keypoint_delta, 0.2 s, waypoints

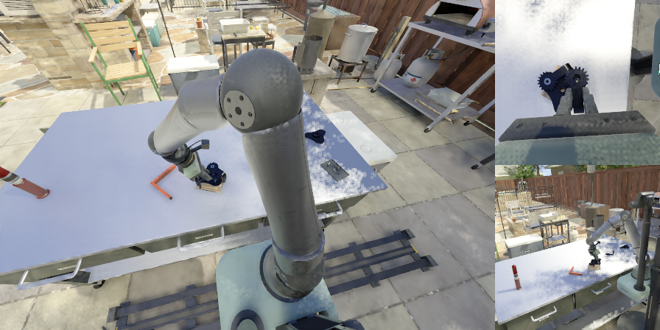R -158 531 370, 35 93 14, 37 0 -93, 20. Base. Head -13 52. Camera 651, 0 78 62, 100 0 0

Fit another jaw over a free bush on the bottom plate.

R508511503493505486486504504 B500500500
